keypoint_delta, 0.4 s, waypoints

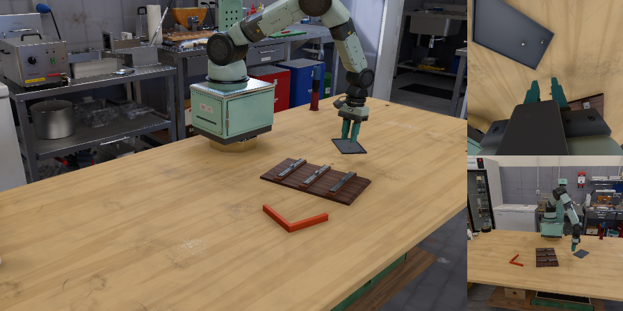R 422 571 1491, -8 100 -5, 68 1 -73, 26. Camera 647, 0 40 92, 100 0 0

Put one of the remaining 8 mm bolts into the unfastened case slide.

R519527563501500493492499497
